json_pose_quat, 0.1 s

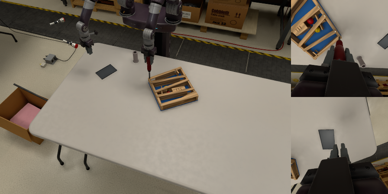R 460 -350 192, 0 0 -100, -37 -93 0, 12. L 470 124 228, 5 -1 -100, -16 -99 0, 34. Base. Camera 1620 533 1372, -58 -23 -78, -32 95 -4
{"right": {"position": [0.460, -0.350, 0.192], "rotation": [0.002, -0.982, 0.186, 0.001], "gripper": 0.012}, "left": {"position": [0.470, 0.124, 0.228], "rotation": [0.003, 0.997, -0.078, 0.023], "gripper": 0.034}, "base": [0.000, 0.000, 0.000]}

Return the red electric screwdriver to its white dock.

{"right": {"position": [0.461, -0.350, 0.192]}, "left": {"position": [0.470, 0.124, 0.227], "rotation": [0.006, 0.997, -0.078, 0.025], "gripper": 0.025}}
